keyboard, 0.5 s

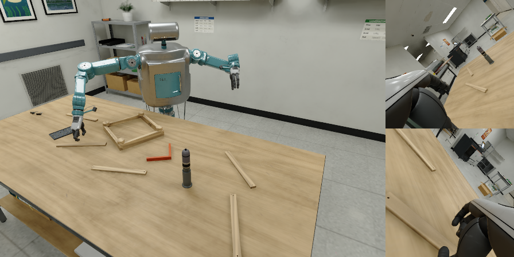R -675 717 1179, -2 100 0, -5 0 -100, 29, tips 16 17 107, 16 77 107, 6 44 74. L 252 499 1411, 1 91 -42, -1 42 91, 96, tips 15 12 123, 21 -106 124, 4 -106 125. Base. Camera 761, -1 49 87, 100 2 0

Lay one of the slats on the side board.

R> a4 f27 s1 l1
